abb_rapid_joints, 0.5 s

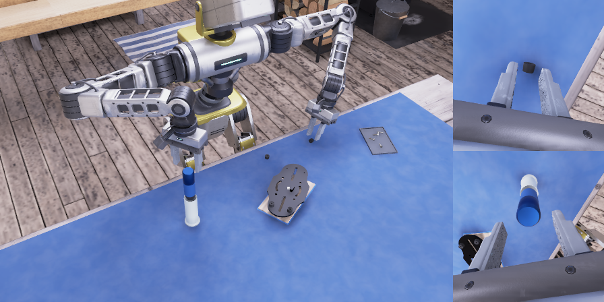R joints 116 68 -99 119 -74 98 107, 361 -277 1013, 0 0 -100, -82 -57 -1, 58. L joints 87 97 -121 138 75 -54 -37, 238 283 795, 6 -28 -96, -98 -21 0, 28. Torso joints 367. Base. Camera 1171 -601 1854, -65 36 -68, 48 88 0
T_ROB_R: MoveAbsJ [116.1,67.6,-99.4,119.1,-74.1,97.9,107.0], vmax, fine, tool0;
T_ROB_R: g_MoveTo 58.3;
T_ROB_L: MoveAbsJ [87.1,96.9,-121.1,138.0,74.6,-54.0,-37.1], vmax, fine, tool0;
T_ROB_L: g_MoveTo 28.0;
Set_torso [367.2];
Set_base [0.0,0.0,0.0];

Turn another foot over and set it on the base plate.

T_ROB_R: MoveAbsJ [115.8,67.7,-99.6,119.3,-74.5,97.6,107.1], vmax, fine, tool0;
T_ROB_L: MoveAbsJ [83.9,103.7,-124.5,126.9,108.6,-39.4,-78.1], vmax, fine, tool0;
Set_torso [369.5];
